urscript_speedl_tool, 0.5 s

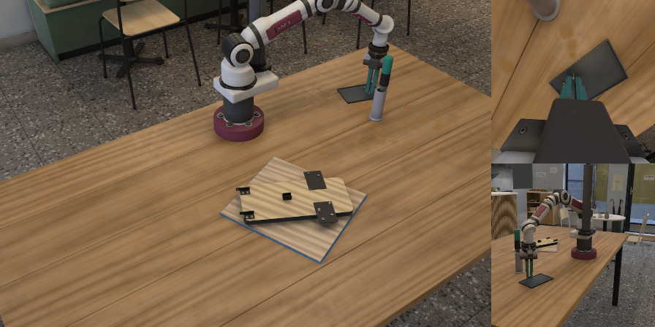R 449 1017 1589, -3 100 -7, -90 0 43, 6. Camera 1045, 0 65 76, 100 0 0

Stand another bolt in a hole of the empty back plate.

speedl(in_tool([0.051, -0.013, -0.182, -0.03, 0.04, -0.02]), a=5)
rq_move(255)
